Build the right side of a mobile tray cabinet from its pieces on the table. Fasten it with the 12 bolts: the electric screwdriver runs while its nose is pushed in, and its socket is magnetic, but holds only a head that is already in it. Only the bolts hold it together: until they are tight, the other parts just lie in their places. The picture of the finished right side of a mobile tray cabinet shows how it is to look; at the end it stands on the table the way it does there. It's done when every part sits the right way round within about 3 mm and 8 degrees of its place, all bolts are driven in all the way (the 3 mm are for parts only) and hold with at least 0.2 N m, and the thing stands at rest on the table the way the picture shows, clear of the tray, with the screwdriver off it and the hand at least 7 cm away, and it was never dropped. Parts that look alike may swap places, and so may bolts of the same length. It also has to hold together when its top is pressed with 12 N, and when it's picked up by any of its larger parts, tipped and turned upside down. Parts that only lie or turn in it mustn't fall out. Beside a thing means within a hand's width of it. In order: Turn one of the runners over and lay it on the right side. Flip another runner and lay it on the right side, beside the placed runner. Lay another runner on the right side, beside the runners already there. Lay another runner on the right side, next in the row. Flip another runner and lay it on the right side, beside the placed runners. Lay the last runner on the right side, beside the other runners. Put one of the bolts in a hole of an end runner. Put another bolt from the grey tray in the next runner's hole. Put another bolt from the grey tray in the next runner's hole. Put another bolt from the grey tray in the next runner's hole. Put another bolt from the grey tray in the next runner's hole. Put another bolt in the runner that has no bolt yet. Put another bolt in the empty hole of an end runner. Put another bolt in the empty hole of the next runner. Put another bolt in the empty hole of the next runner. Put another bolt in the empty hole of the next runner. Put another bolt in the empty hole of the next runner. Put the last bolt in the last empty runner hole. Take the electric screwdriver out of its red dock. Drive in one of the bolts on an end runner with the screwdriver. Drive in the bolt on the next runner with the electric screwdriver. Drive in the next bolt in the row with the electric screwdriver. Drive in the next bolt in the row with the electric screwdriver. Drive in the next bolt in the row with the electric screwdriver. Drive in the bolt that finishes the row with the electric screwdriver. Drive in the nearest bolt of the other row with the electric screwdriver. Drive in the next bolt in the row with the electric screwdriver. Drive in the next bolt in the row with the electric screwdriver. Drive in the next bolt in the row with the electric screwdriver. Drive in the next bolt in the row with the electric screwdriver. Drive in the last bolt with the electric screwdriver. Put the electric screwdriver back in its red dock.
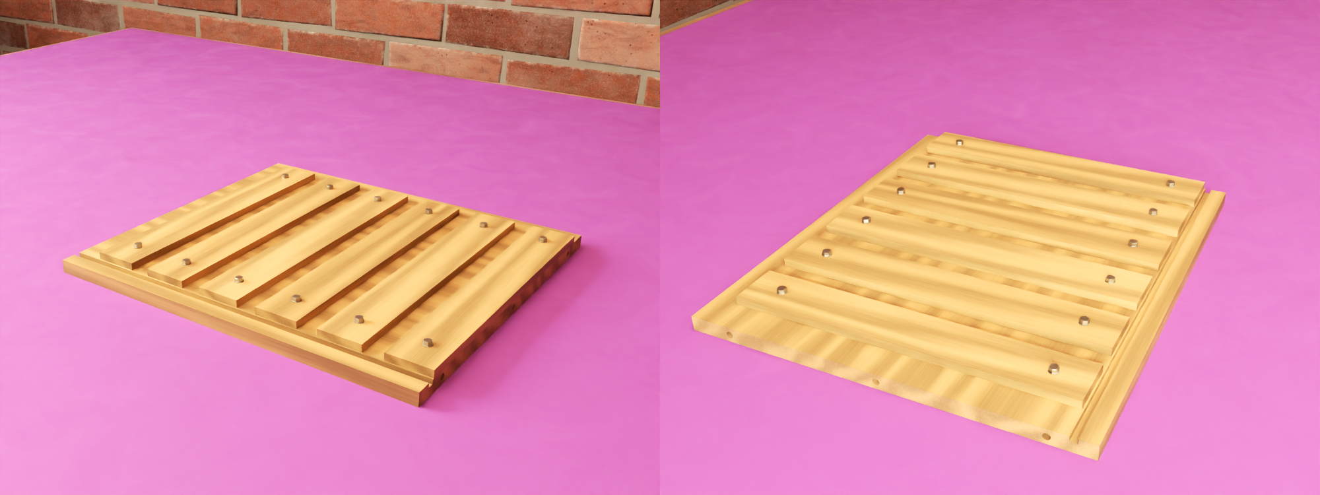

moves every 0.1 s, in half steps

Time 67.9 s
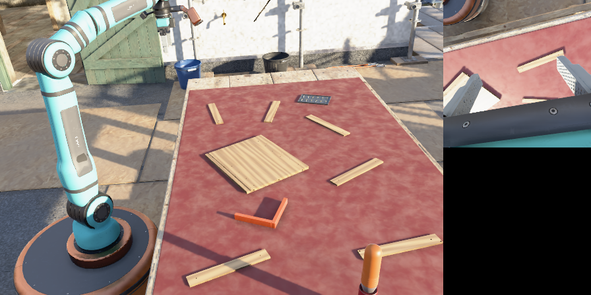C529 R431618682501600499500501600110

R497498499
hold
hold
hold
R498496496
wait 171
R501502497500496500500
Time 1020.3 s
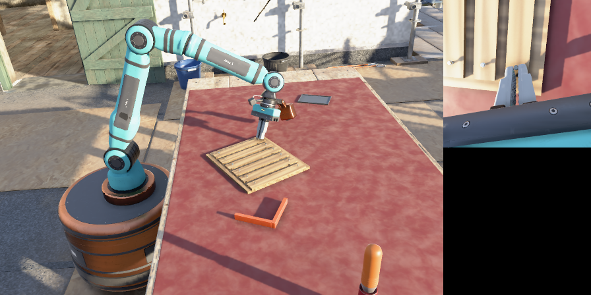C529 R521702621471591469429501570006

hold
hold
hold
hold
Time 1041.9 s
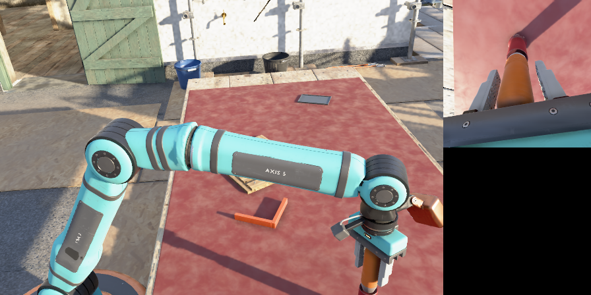C529 R563671406499600499452501588052

R499498503500500500460
R498496501500500500460
R498498501499500498490
R498498501499500498490
R498498501499500498490
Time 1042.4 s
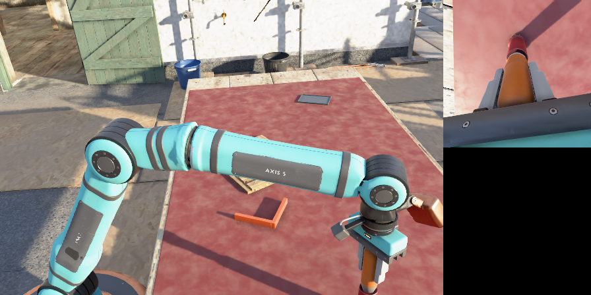C529 R563671406500600499452501588035

R498498501500500500500
hold
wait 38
R496488502
R496476502
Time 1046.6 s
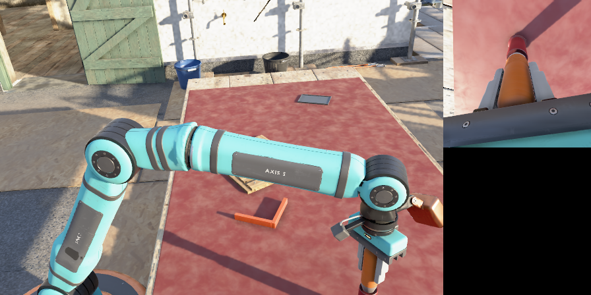C529 R563671406500600499452501588035

R496448502
R498416501
R499390503
R499374503
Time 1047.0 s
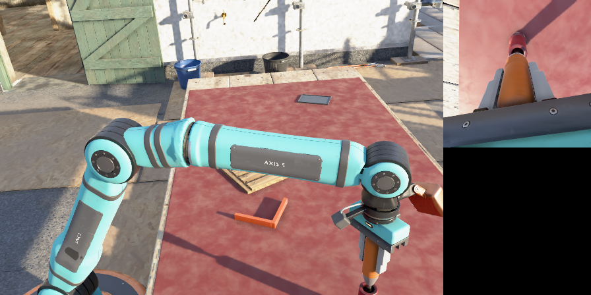C529 R563662406500600499452501588035

R498368505
R495368509
R492378520
R486392531
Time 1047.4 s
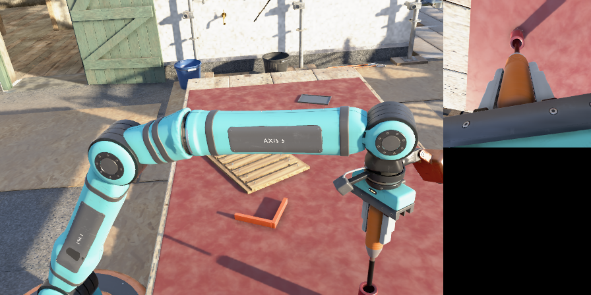C529 R563642406500600499452501588035

R477414554
R467438574
R459460598
R453476617
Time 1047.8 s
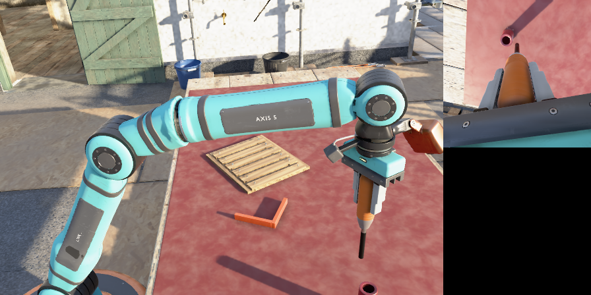C529 R559631416500600498452501588035

R449490632
R443502642
R438508646
R437510649
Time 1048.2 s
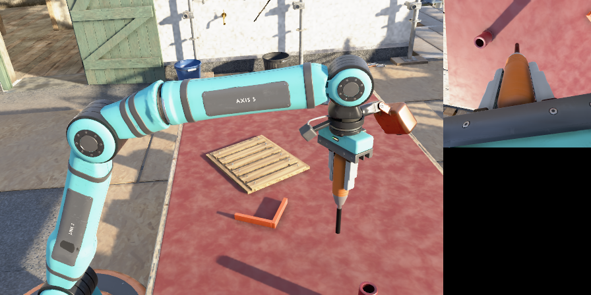C529 R551631437500600498452502588035

R437506647
R438504646
R438502642
R441502638
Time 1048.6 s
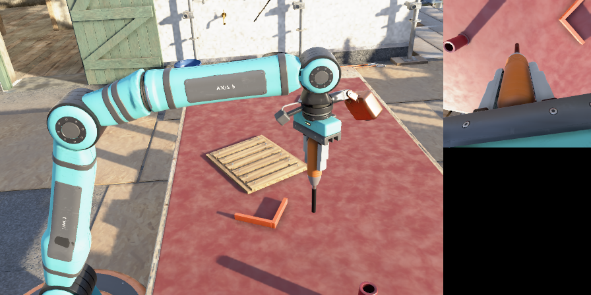C529 R543633456500600498452502588035

R442502636
R444504635
R442504636
R440504636
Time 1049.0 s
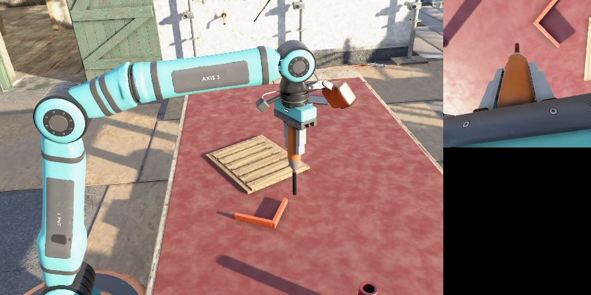C529 R533634480500600498452502588035

R439502639
R438500642
R440502641
R440504636
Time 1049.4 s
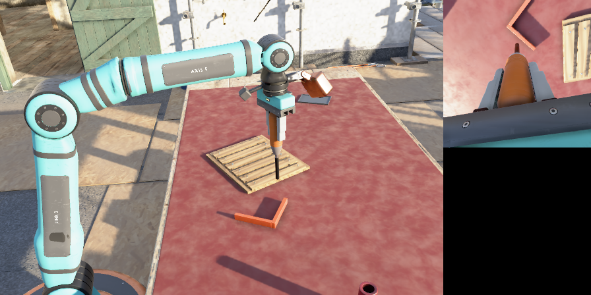C529 R524635502500600498452502588035

R438506637
R435504639
R432502643
R433500645
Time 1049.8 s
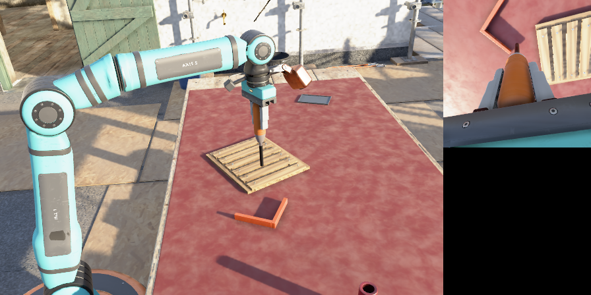C529 R514637524501600498452502588035

R434500646
R435504648
R437506645
R440510641
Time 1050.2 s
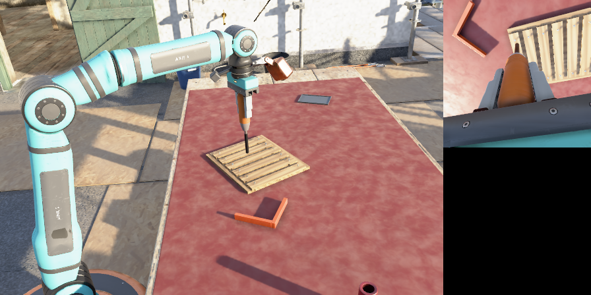C529 R504638547501600498452502588035

R442510636
R443506628
R451502609
R462498581
